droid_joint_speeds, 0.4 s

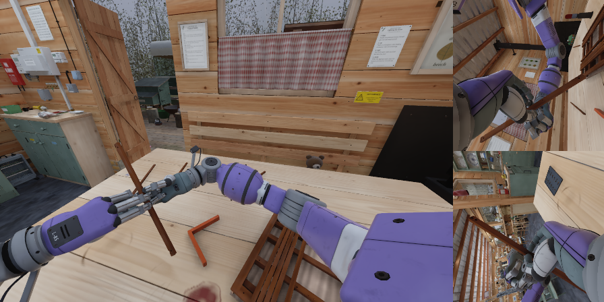R joints 77 39 -43 79 141 -69 53, 527 -64 274, -45 79 41, 54 61 -58, 0, tips 18 35 106, 18 57 107, 6 45 63, -10 43 56. L joints 59 16 -19 107 98 -62 -93, 500 -55 260, 50 -77 -40, 52 63 -58, 24, tips 15 -27 124, 24 -66 125, 6 -67 126, -10 -40 66. Torso joints 380. Base. Head -38 26. Camera 174 -56 531, 71 -55 -44, -62 -79 0

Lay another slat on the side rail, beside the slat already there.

[0.00, 0.00, 0.00, 0.00, 0.00, 0.00, 0.00, 1.00, 0.000, 0.000, 0.000, 0.000, 0.000, 0.000, 0.000, 0.000, 0.000, 0.000, 0.000, 0.000, -0.02, -0.10, -0.02, -0.11, 0.03, 0.03, -0.14, 0.75, 0.000, 0.000, 0.000, 0.000, 0.000, 0.000, 0.000, 0.000, 0.000, 0.000, 0.000, 0.000, 0.000, 0.000, 0.000, 0.000, 0.00, 0.00]
